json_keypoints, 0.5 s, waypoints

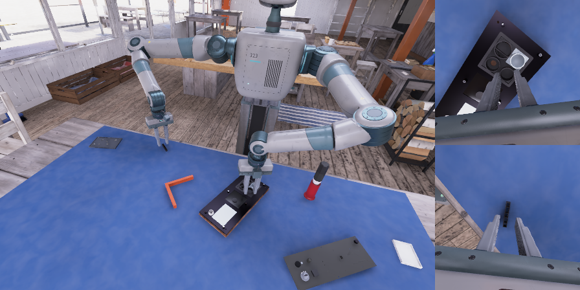R 331 -466 38, 0 -1 -100, 75 -66 0, 34. L 507 52 34, -1 0 -100, -35 94 1, 30. Base. Camera 1121 57 726, -77 -20 -61, -29 96 4
{"right": {"points": [331.1, -465.3, 158.3, 310.5, -448.1, 38.3, 350.9, -484.0, 38.4]}, "left": {"points": [508.6, 51.1, 153.8, 498.6, 74.9, 34.0, 516.3, 28.1, 33.7]}, "base": [0.0, 0.0, 0.000]}

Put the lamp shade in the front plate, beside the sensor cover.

{"right": {"points": [327.0, -456.1, 156.7, 312.4, -413.9, 33.8, 349.9, -510.6, 40.1]}, "left": {"points": [508.7, 51.3, 153.8, 504.1, 61.2, 33.9, 511.1, 42.5, 33.7]}}
